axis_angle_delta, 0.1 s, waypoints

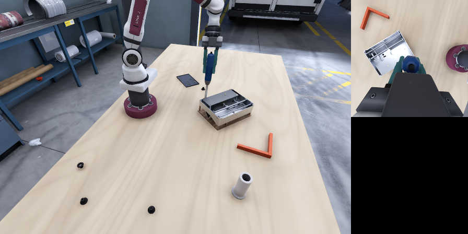R 324 83 229, 7 -36 -93, -98 -18 -1, 29. Camera 400 -648 591, -23 71 -66, 95 30 0

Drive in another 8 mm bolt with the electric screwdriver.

position: 0.1 0.1 0.1; rotation: 0.69 0.07 -0.72 0.7; gripper: 0.0
